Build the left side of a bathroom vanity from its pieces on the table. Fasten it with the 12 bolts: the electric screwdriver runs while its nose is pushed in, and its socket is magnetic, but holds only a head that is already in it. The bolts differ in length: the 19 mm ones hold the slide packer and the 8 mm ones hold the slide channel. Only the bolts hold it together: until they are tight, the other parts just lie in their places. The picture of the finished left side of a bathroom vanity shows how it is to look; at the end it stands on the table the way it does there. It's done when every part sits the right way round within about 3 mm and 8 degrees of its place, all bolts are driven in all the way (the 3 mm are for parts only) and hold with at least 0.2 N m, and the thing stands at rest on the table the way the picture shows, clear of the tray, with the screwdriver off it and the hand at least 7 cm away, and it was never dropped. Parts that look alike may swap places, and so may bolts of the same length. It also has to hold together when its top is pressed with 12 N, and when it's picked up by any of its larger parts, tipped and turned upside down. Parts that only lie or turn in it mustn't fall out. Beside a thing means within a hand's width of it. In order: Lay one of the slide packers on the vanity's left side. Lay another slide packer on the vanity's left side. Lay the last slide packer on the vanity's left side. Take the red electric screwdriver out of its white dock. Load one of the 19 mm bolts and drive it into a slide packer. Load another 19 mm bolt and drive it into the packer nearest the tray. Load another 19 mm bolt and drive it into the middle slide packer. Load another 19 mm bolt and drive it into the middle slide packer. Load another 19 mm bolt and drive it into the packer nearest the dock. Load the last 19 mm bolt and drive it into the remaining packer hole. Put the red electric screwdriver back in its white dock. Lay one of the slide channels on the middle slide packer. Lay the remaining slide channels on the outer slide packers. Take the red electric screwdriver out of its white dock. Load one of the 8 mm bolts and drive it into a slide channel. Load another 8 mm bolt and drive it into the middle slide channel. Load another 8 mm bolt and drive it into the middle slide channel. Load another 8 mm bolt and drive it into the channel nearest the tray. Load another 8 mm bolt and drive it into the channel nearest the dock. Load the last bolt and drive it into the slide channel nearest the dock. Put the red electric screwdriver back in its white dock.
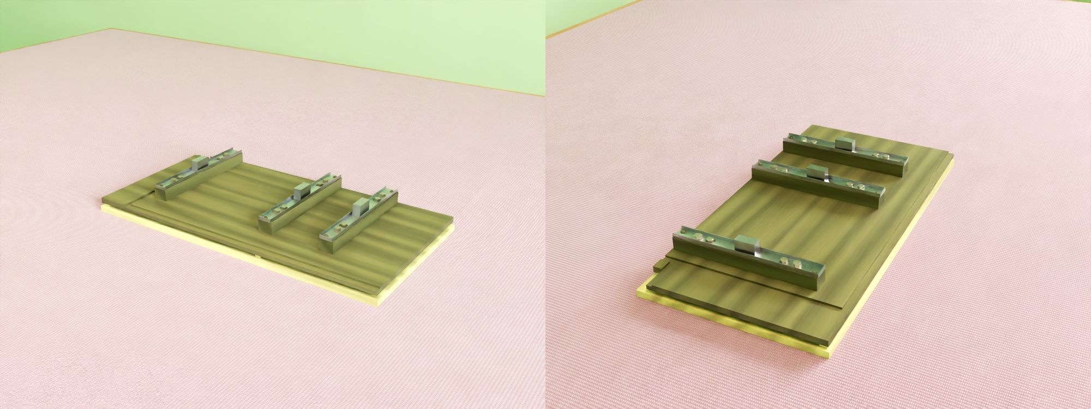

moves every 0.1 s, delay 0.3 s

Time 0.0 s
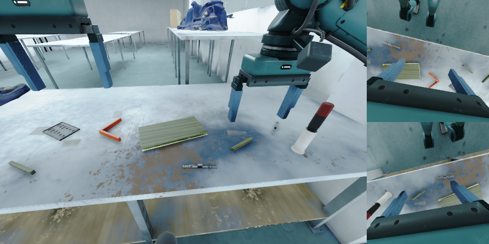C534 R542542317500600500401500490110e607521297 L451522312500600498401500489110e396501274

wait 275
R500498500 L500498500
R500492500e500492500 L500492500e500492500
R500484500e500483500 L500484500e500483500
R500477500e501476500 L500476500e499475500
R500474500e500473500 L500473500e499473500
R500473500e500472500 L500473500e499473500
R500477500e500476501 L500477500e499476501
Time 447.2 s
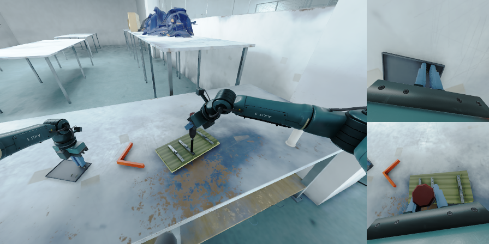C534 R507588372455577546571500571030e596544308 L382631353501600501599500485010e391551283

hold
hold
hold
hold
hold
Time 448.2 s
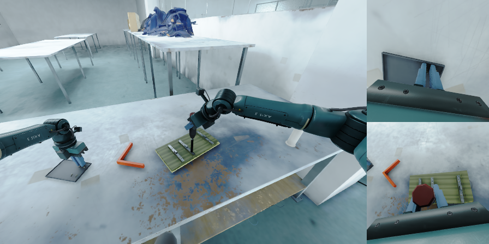C534 R507588372455577546571500571030e596544308 L382631353501600501599500485010e391551283

hold
R500502500
R500504500 L500502500
R500506500 L500503500500500500490
R500507500e499499500
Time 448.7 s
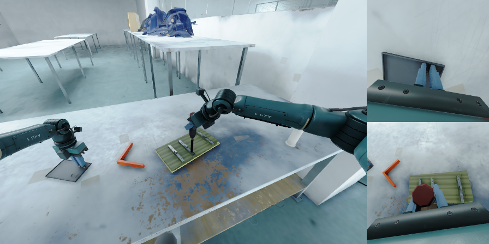C534 R507588372455577546571500571030e596544308 L382631353501600501599500485010e391551283

R500507501
R500507501 L501502501
hold
hold
hold
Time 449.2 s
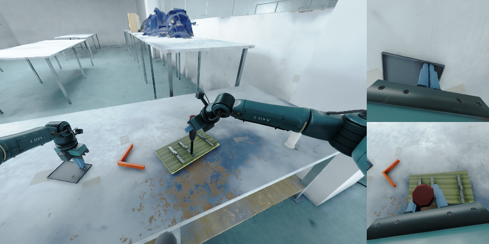C534 R507592372454577545571500571030e596546308 L382634354501600501599500485002e392553283

hold
hold
hold
R500506501
hold
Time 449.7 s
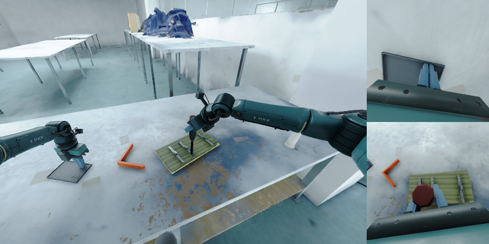C534 R507591372455577546571500571030e596546308 L382634354501600501599500485002e392553284

R500506501
hold
R500506501
hold
R500506500
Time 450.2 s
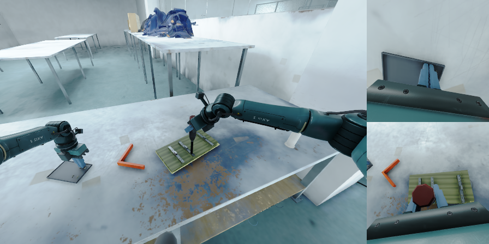C534 R507592372455577545571500571030e596546308 L382634354501600501599500485002e392553284

hold
R500506501
hold
hold
hold
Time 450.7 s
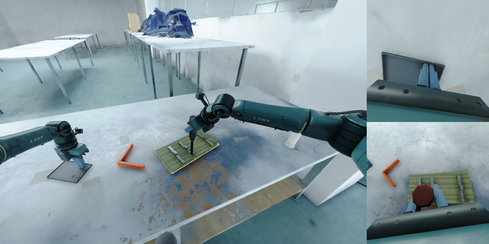C534 R507592372455576546571500571030e596546308 L382634354501600501599500485002e392553284

R500506501
hold
hold
R500506500
hold
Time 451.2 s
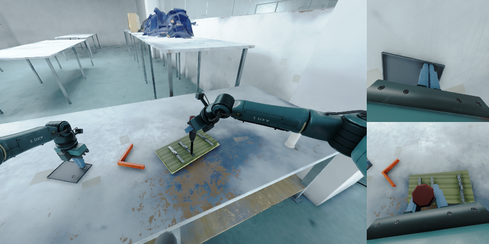C534 R507592372455577545571500571030e596546308 L382634354501600501599500485002e392553284

hold
hold
hold
hold
hold
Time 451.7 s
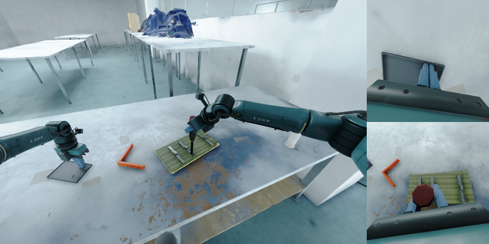C534 R507592372454576546570500571030e596547308 L382634354501600501599500485002e392553284

hold
hold
hold
hold
hold
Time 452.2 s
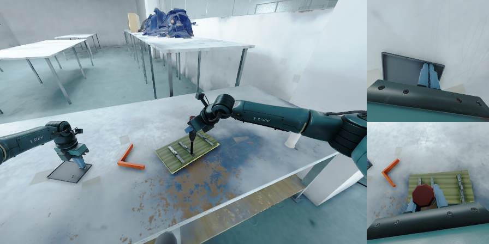C534 R507592372454576546571500571030e596547308 L382634354501600501599500485002e392553284

hold
hold
hold
hold
hold
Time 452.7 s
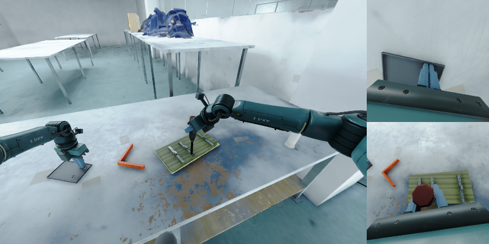C534 R507592372455576546571500571030e596547308 L382634354501600501599500485002e392553284

R499505502498500499500 L501497501
R497501504497500498500 L501488501
R494501509494500496500 L507477501499497497500
R490504514489500492500 L518469500498492492500
R487507519486500489500 L531470500498485486500
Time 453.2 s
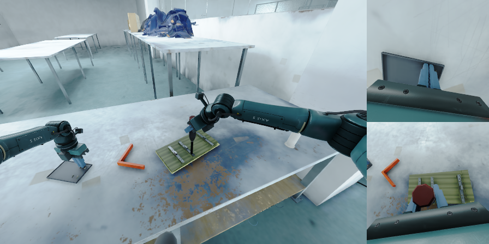C534 R507592373455577545570500571030e596546308 L382633353501600501599500485002e392552283

R486509520485500488500 L542478499497479480500
R487510518485501489500 L546486498495478478500
R489510516487501490500 L545491499493480479500
R490510513488500491500 L542493500492481481500
R493506510492500494500 L543492500491480480500
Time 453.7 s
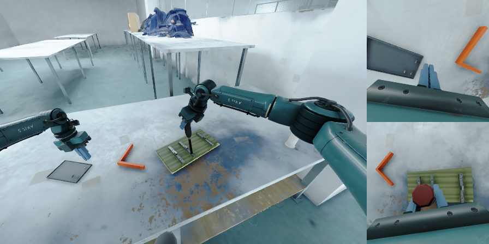C534 R501594380469592525570504571030e577543315 L396620353523597500597477509002e388547281

R495501506496500496500 L546490501489479478500
R497494504 L549488500486479477500
R496486503501500501500 L551487499483481476500
R496481502502500502500 L551488499482482476500
R495478499502500502500 L550488500481483477500
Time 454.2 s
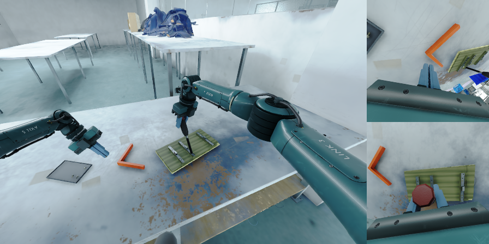C534 R497597385481598510571507570030e551542317 L419615353557582500572450547002e389551281

R491472492505500504500 L549488500480484477500e508513503
R488465484508500506500 L546487499478486478500
R486460476510500508500 L546486499477488478500
R485458472511500509500 L547485499476489478500
R484455470512500509500 L546485501476491478500
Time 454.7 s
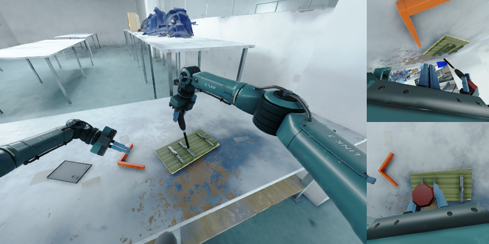C534 R494586384476596517571506570030e554538317 L445609353586551499530451582002e392559282

R483454469512500509500 L544486502476493478500
R483458470512500509500 L539487501478495480500
R484463473510500508500 L532488501482496484500
R483472477508500506500 L523489501488497490500
R481482481506499504500 L517490500494498495500
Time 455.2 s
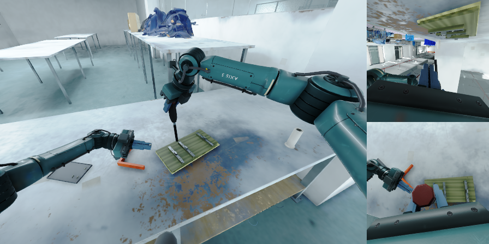C534 R486564369462585536571502571030e572530316 L469601354599513500502486599002e399568284

R482494487503499502500 L510492500
R485500492 L505495500
R490503496
R494503497 L500499500
R497501498
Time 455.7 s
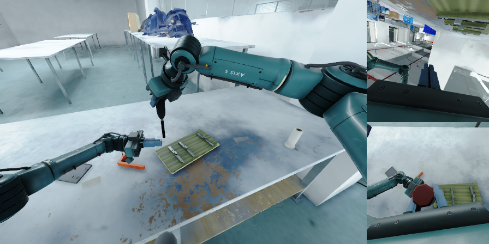C534 R477554360455577545570500571030e574525314 L479596354600500503497501600002e403572285

hold
hold
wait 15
L500500500500500500509
L501499500
L501499499
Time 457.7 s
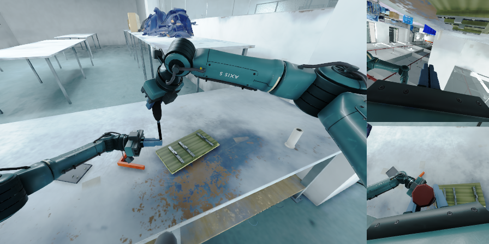C534 R474555358455577545570500571030e571525315 L479596354600501503497501600002e403572285

L501498499
L501498499
L501496500
L500495500
L500494500
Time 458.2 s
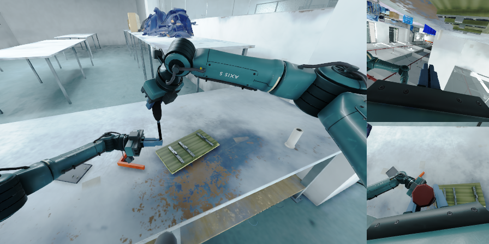C534 R474555358455577545570500571030e571525315 L479595354600501503497501600003e403572285

L500495500
L499497501
L498500500
L497500500
L497500499
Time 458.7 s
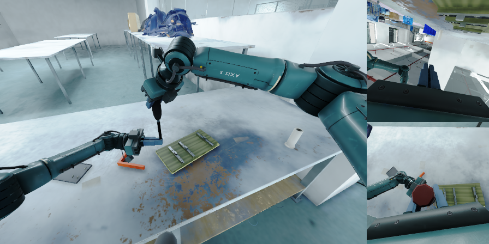C534 R474554358454577545570500571030e571524315 L479594354600502503497501600003e402571285

L497499500
R501501500500500500500 L498499499
R501501500 L499497500
L501495500
L501493500
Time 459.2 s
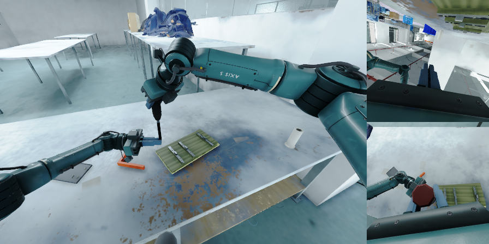C534 R474555358454577545570501571030e571525315 L478595354600501503497501600003e402571284

L501493500
L501494500
hold
L501498500
L500501500
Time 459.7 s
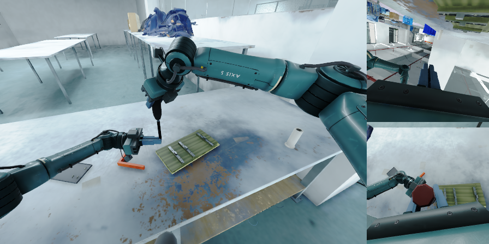C534 R474554358454576545570501571030e572525315 L478593354600502503497501600003e401570284

hold
L500500499
hold
hold
hold
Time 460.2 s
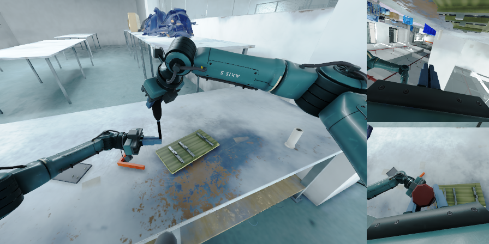C534 R475554358454577545570500571030e571525315 L479594354600501503497501600003e401571285

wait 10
L500499500500500499490
L500502500
L500505500
L500505500
L499505500
hold
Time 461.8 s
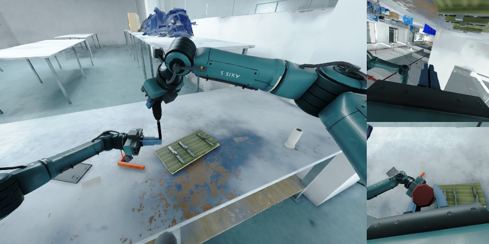C534 R475555358454577545570501571030e571525315 L479594354600501503497501600002e402571284

L500503499
hold
hold
hold
hold
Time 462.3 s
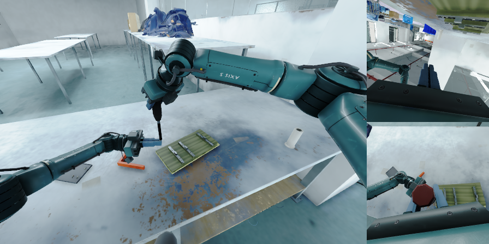C534 R474556358454577545570500571030e571525315 L478596354600500503497501600002e402572285

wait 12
L500499500500500500509
L501499500
L503498500
L503497500
L502497500
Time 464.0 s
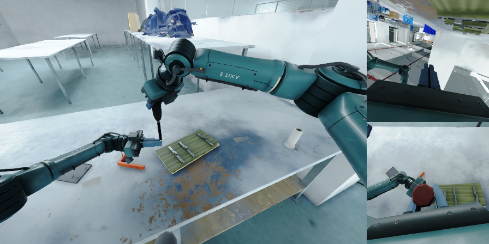C534 R474555358454577545570500571030e571525315 L479596354600500503497501600002e402572284

L500497500
L500496499
L500495500
L500495500
L499497500
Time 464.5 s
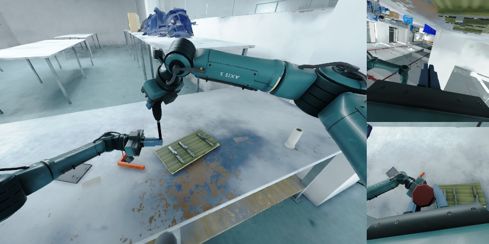C534 R474555358454577545570500571030e571525315 L479595354600501503497501600003e402572285

L498499500
L497500501
L497499501
L497499500
hold
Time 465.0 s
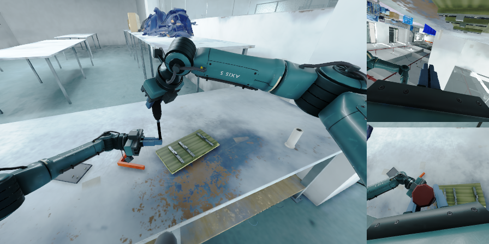C534 R474555358454576545570500571030e571525315 L479595354600501503497501600003e402571284

L500497499
L501495500
L501493500
L501492500
hold
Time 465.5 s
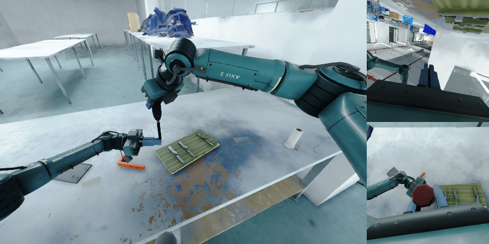C534 R474555358454577545570501571030e572525315 L478594354600501503497501600003e401571284

hold
L501498500
L501501500
hold
L500500500
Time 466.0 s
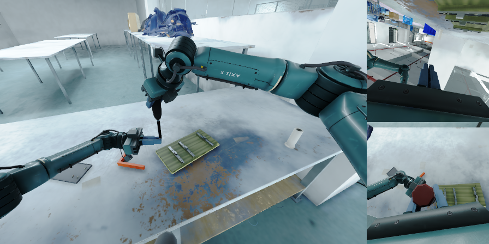C534 R474554358454577545570501571030e571524315 L479593354600502503497501600003e401570284

hold
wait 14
L500499500500500499490
L500502500
L500505499
L500506499
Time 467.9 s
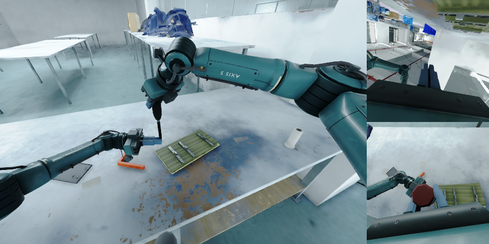C534 R475554358454577545570500571030e571525315 L479594354600501503497501600003e401571284

L500505500
L500504500
hold
hold
hold
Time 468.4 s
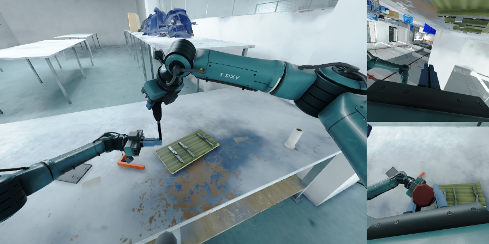C534 R475556358454577545570500571030e571525315 L479595354600500503497501600002e403572285

hold
hold
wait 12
L500500500500500500509
L501499499
L502498499
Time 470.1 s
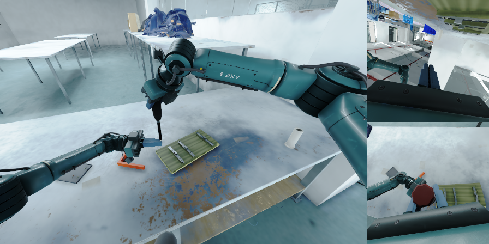C534 R474555358454577545570500571030e571525315 L479596354600500503497501600002e403572285

L502498500
L501498500
L501497500
L500495500
L500495500
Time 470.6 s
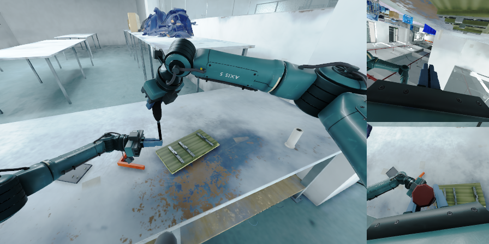C534 R474555358454577545570500571030e571525315 L479596354600500503497501600003e402572285

L500495500
L499497500
L498499500
L497500500
L497499500
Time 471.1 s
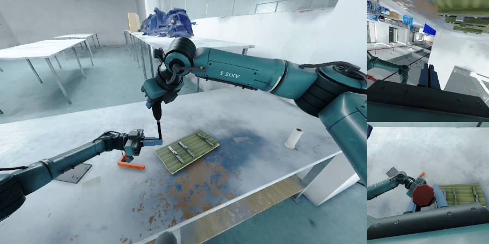C534 R474555358454577545570500571030e571525315 L479594354600501503497501600003e402572284

hold
L498499500
L499498500
L500496500
L501494499
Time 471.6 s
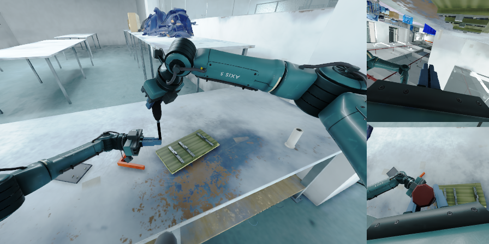C534 R474555358454576545570501571030e571525315 L478595354600501503497501600003e402572284

L501492499
hold
hold
L500498500
L500501500
hold
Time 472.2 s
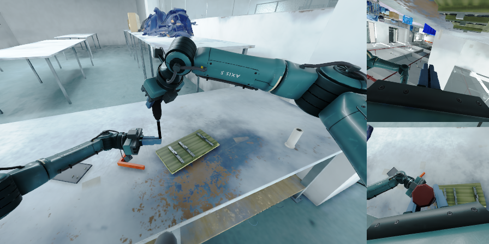C534 R474554358454577545570501571030e572525315 L478593354600501503497501600003e401571284

L500500500
hold
L500499500
hold
hold
hold
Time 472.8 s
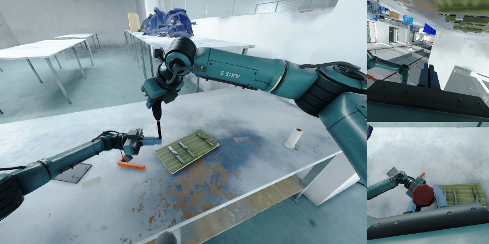C534 R474554358454577545570501571030e572525315 L478594354600501503497501600003e401571284

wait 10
L500499500500501500490
L500502500
L501505500
L501506500500500499500
L500505500
hold
hold
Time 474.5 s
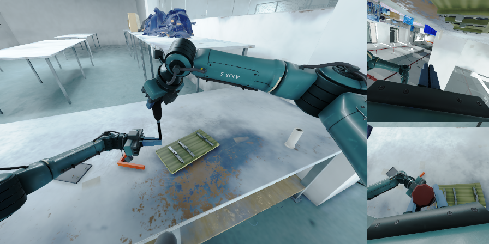C534 R475555358454577545570500571030e571525315 L479595354600501502498501600002e402572285

hold
hold
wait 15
L497503500501500500500
L491508500502500501500
L482513499506501504500
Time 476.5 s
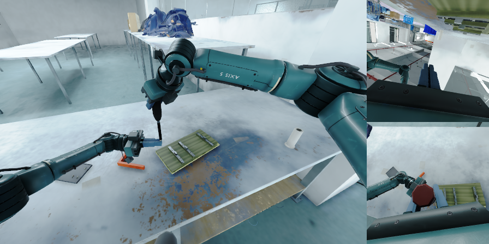C534 R474555358454577545570500571030e571525315 L479596354600500502498501600002e403572285

L471515498513503510500
L462516498521506515500
L456516499527507519500
L454516499529508521500
L454516499528510522500
